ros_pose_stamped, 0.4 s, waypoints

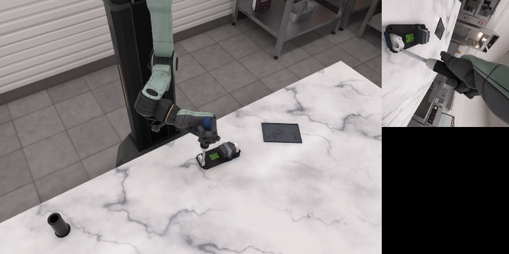R 551 -79 172, 94 -1 -35, -1 100 -4, 0, tips 78 115 95, 28 38 85, 7 37 70, -15 37 62. Camera 1016 -461 996, -55 34 -76, 53 85 0
pose: {position: {x: 0.5513, y: -0.0790, z: 0.1717}, orientation: {x: -0.014, y: 0.822, z: -0.013, w: 0.569}}
gripper: {position: 0.0000}
thumb: {thumb_x: 0.0784, thumb_y: 0.1148, thumb_z: 0.0950}
index: {index_x: 0.0278, index_y: 0.0383, index_z: 0.0852}
middle: {middle_x: 0.0066, middle_y: 0.0372, middle_z: 0.0702}
ring: {ring_x: -0.0153, ring_y: 0.0373, ring_z: 0.0615}

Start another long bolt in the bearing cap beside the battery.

pose: {position: {x: 0.5484, y: -0.0794, z: 0.1795}, orientation: {x: -0.014, y: 0.820, z: -0.013, w: 0.572}}
thumb: {thumb_x: 0.0790, thumb_y: 0.1140, thumb_z: 0.0958}
index: {index_x: 0.0286, index_y: 0.0388, index_z: 0.0813}
middle: {middle_x: 0.0064, middle_y: 0.0404, middle_z: 0.0690}
ring: {ring_x: -0.0156, ring_y: 0.0405, ring_z: 0.0584}
